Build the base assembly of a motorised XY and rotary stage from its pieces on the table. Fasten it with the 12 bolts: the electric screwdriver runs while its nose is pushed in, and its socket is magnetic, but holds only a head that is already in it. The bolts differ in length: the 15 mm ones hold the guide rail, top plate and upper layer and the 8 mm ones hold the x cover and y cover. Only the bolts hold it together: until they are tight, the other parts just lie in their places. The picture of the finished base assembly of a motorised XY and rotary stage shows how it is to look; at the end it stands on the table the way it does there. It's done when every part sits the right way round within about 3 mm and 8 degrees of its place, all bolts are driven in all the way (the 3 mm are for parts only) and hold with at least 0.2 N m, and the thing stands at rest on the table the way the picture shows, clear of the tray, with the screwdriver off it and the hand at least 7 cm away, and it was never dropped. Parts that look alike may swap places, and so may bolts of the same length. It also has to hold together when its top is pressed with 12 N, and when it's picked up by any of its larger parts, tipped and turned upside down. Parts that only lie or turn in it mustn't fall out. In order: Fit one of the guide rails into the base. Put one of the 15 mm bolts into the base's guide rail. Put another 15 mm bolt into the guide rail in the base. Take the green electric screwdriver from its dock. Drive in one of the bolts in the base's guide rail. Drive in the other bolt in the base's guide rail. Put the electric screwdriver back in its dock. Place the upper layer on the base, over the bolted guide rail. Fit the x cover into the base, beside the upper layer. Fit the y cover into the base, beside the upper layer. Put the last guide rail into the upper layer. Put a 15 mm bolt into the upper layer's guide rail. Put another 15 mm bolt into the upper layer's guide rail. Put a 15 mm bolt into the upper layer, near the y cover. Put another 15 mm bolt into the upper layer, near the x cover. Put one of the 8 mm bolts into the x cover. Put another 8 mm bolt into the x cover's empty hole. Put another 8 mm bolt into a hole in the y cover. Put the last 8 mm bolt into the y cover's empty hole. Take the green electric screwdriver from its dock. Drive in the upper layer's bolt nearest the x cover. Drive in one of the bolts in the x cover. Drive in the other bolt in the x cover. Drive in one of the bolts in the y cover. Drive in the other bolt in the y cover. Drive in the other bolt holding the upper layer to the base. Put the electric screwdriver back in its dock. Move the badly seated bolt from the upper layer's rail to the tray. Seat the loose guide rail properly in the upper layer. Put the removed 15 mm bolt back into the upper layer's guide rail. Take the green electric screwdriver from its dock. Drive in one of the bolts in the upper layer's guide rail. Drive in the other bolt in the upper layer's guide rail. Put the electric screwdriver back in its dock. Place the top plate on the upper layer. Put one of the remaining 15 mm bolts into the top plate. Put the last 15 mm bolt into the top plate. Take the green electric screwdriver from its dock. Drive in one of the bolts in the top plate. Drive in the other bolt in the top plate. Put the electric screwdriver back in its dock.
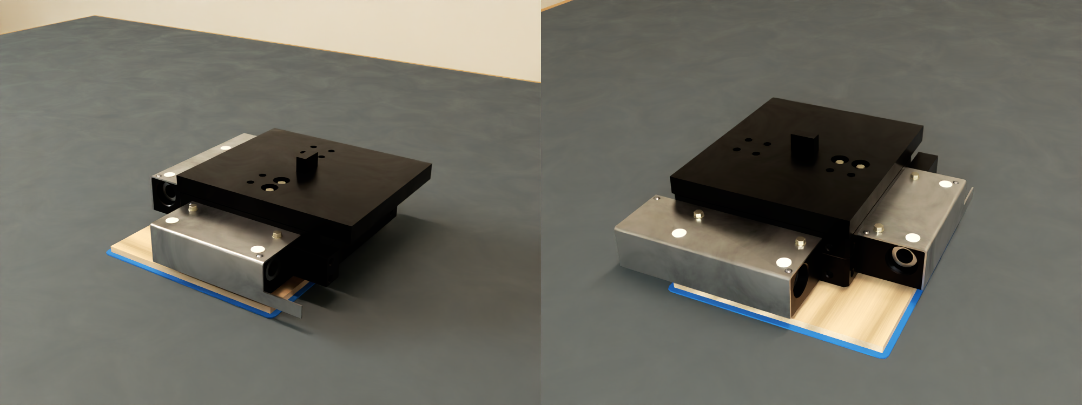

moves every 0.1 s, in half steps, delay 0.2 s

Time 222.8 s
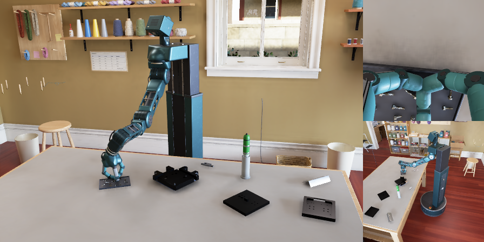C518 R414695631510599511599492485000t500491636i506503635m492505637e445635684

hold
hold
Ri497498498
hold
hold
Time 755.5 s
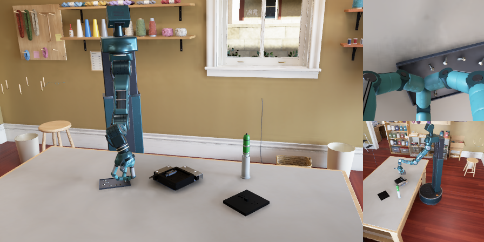C518 R427690619482598513415478549000t500493635i508505637m492504637e417640685

R508518496i496496496m504497496
R505512497m503497497
Ri496496496m504496497
R505504497i496496496m504496496
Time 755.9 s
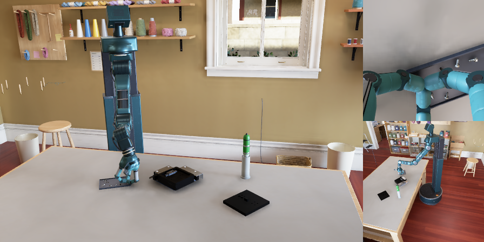C518 R430694618478597514419474552000t500493635i508505637m492504637e420639685

R505500497i496496496m504496496
R505498497i496496496m504496496
R503496497i496496496m504496496
R503496497i496496496m504496496
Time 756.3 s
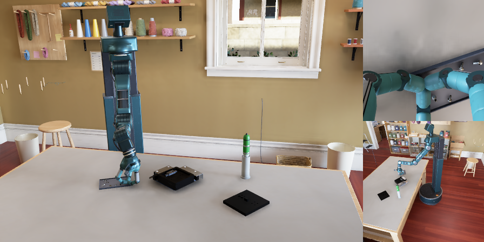C518 R430695618478597514419474552000t500493635i508505637m492504637e420639684

R503496497496500494500i496496496m504496496
R504496499493500489500i496496496m504496496
R503496499492500485500i495496496m504496496
R503496499490500484500i495496496m504496496
